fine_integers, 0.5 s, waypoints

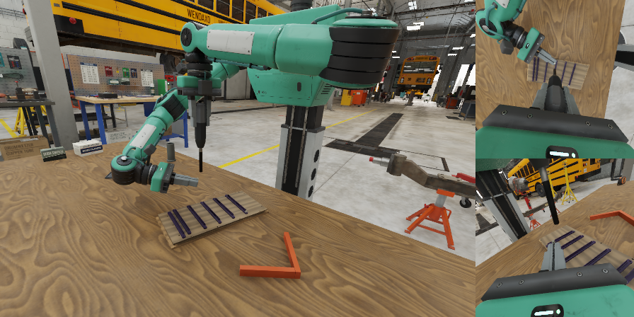R 491 -87 853, -72 66 -22, 68 73 -7, 2. L 484 -61 1050, 1 0 -100, -96 28 -1, 30. Base. Camera 887 406 1155, -74 -59 -33, -64 77 4
49081,-8714,85345,-7209,-16719,-4718,173,48381,-6139,104955,-18767,25128,-40,2993,0,0,0

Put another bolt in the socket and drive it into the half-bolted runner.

48978,-6997,85503,-6434,-16439,-5355,0,48312,-6132,105029,-18871,25052,-65,1977,-1,11,0
